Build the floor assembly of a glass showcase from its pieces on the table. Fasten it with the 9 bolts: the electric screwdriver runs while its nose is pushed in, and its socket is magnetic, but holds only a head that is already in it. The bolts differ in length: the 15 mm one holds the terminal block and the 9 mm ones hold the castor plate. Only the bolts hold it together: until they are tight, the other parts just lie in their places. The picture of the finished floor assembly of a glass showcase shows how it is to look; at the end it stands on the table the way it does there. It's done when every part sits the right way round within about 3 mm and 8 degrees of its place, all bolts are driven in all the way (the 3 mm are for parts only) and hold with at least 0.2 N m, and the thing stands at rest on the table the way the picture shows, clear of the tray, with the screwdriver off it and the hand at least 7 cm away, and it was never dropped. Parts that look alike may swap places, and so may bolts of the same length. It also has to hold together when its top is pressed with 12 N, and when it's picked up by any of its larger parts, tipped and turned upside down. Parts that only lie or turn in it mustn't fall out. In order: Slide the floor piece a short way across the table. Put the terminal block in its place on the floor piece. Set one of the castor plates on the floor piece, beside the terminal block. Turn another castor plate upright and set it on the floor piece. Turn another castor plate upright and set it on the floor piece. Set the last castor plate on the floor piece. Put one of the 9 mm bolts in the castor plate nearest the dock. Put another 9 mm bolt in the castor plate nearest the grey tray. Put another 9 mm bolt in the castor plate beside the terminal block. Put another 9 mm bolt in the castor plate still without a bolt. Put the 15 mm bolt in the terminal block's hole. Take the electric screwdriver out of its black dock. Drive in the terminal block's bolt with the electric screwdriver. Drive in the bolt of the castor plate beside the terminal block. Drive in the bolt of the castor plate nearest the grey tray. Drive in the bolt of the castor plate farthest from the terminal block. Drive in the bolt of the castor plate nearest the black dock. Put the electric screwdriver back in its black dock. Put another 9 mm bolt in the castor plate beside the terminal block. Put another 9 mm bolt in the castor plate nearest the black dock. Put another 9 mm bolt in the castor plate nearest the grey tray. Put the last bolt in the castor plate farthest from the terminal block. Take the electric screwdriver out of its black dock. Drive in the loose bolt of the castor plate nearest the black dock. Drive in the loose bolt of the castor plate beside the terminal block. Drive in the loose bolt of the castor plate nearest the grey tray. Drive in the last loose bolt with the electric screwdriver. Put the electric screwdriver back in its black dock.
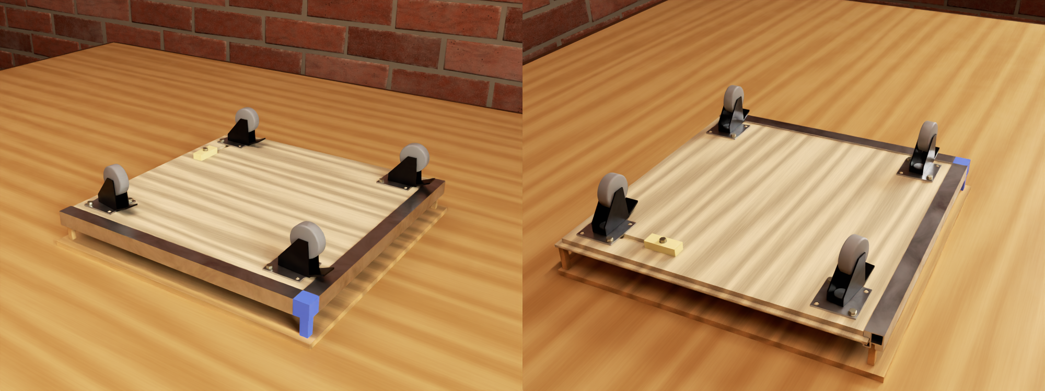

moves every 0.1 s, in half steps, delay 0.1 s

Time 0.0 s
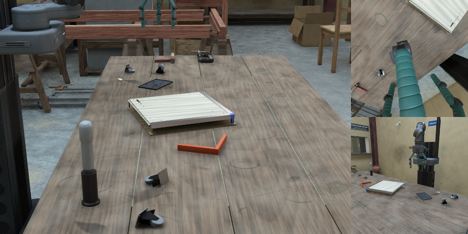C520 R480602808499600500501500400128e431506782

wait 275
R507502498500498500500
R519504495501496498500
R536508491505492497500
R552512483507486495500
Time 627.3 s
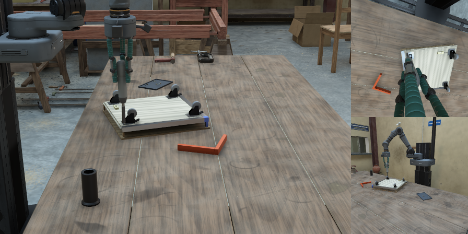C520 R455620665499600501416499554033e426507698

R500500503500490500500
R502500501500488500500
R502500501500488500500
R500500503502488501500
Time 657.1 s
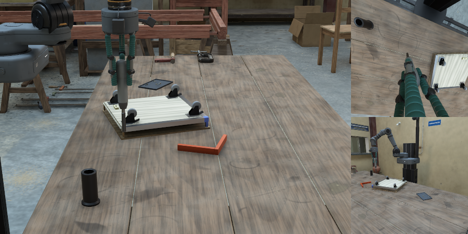C520 R462606608499600501412499547033e424503641

R490494461500512500500
R486492445500518500500
R480488430500522500500
R476488416498526499500
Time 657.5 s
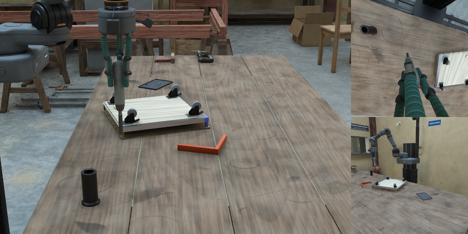C520 R461605602499600501415499553033e423504636

R472488410498530499500
R472486408500530500500
R472484408500530500500
R472486410498530499500
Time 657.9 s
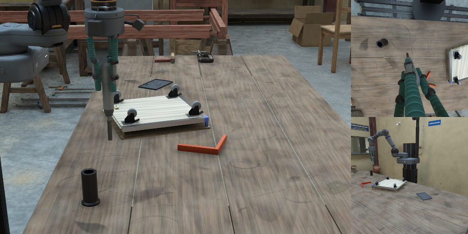C520 R454603580499600502431498572033e422506623

R474486412498530499500
R476488416498530499500
R479494424498526499500
R483502435497522500500
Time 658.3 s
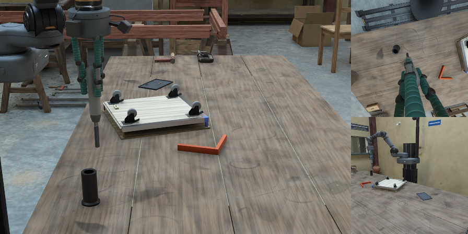C520 R449600561500600502449498586033e421511609

R486508450497516500500
R489512466498512499500
R494516479
R498518490500502500500
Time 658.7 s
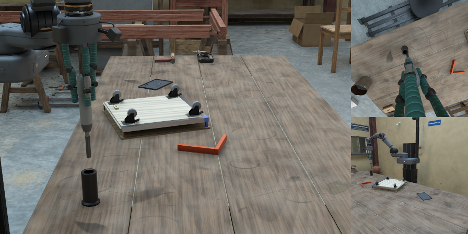C520 R446602549500600502461498592033e420515600

R500514497
R502510501
hold
R500498500
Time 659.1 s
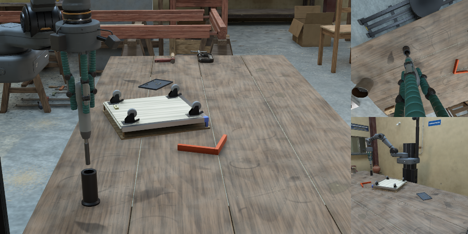C520 R446606548500600502462498593033e420517598

hold
hold
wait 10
R498500499
R498504499
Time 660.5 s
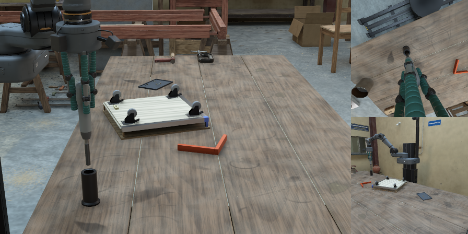C520 R446606548500600502462498592033e420517598

R498516499
R500528500
R503542500
R503554500
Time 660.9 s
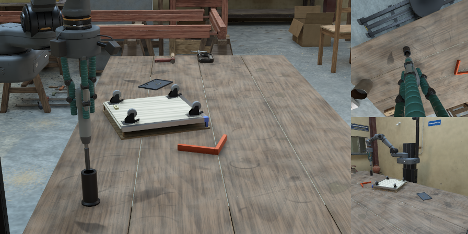C520 R445609547500600502462498592033e421518597

R500556500
R499552502
R497540500
R498524499500500500500
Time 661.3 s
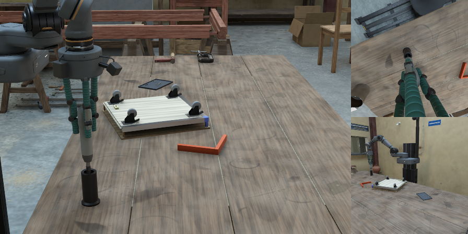C520 R446622547500600502462498593033e423523595

R499510502
hold
hold
R500498500
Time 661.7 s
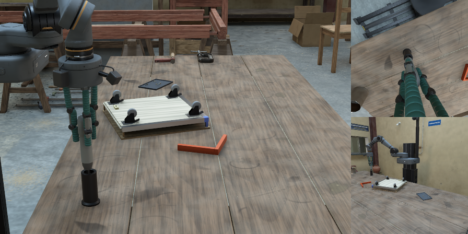C520 R445626547500600502462498593033e423524594

hold
R500500500
R500504500
R499506502
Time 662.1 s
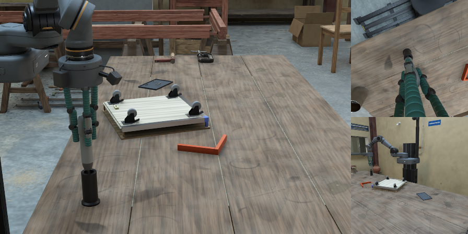C520 R445626547500600502462498593033e424524594

R500508500
R500508500
R500506500
R499506502
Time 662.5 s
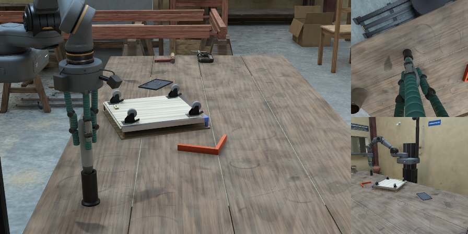C520 R445628547500600502462498593033e424525593

R499508502
R500508500
R498508499
R498506499
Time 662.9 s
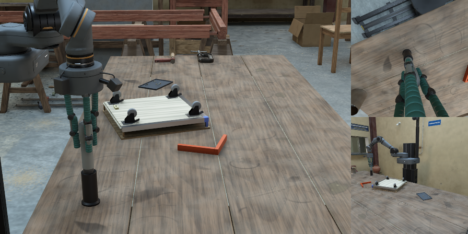C520 R446630548500600502462498593033e424526592

R500498500500500500500
R498498499
hold
hold
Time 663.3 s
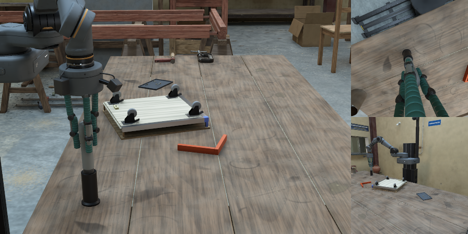C520 R446630548500600503462498593033e424526592

hold
R498498499499500502500
hold
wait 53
R498500499499500502537
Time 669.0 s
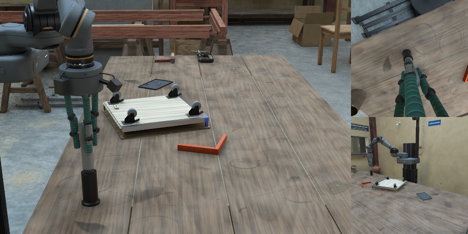C520 R446630548500600503462498593033e424526592

hold
hold
hold
hold
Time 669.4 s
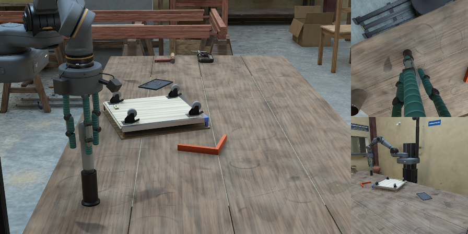C520 R445630547500600502462498593054e424526592

hold
hold
hold
hold
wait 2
